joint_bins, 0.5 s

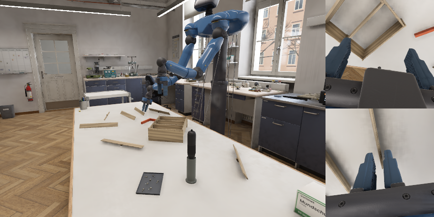R joints 7 17 57 4 -53 -100, 589 -262 47, 35 1 -94, -94 -2 -35, 17. L joints 1 29 83 0 -113 -1, 597 224 286, 0 0 -100, 0 -100 0, 94. Torso joints 816. Base. Camera 1165 1521 501, -39 -89 -23, -91 41 -2

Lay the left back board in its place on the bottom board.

128 142 92 129 150 126 47 128 128 128 128 128 128 255 128 128 128 128
